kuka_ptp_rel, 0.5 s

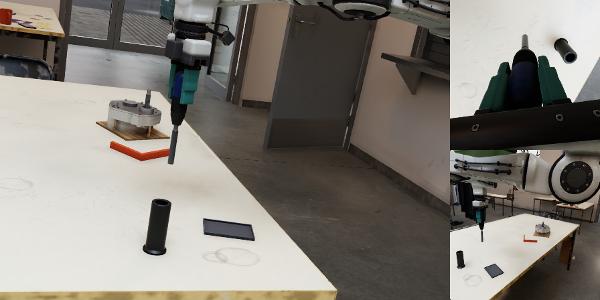R joints -24 96 100 92 84 80 92, 903 -139 290, 0 1 -100, -36 93 1, 34. Torso joints 499. Base. Camera 1256 1110 553, -34 -90 -27, -94 30 17

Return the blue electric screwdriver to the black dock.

PTP_REL {A1 -6.90, A2 -1.55, A3 0.06, A4 -6.47, A5 0.11, A6 0.39, A7 30.52}
GRIP(0.0)
